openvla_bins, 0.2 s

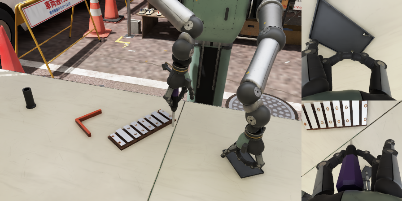R 97 1 1129, -7 77 63, 76 -37 53, 21, tips 0 -22 144, 23 87 142, 0 17 145, -23 78 145. L 354 236 1047, 4 81 59, 68 41 -60, 0, tips 0 8 129, 23 -86 141, 0 -5 130, -23 -85 141. Base. Camera 808, 1 -83 -56

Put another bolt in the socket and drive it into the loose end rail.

128 124 125 128 128 128 11 128 128 128 128 128 128 128 128 128 128 128 128 128 124 125 128 128 128 0 128 128 128 128 128 128 128 128 128 128 128 128 128 128 128
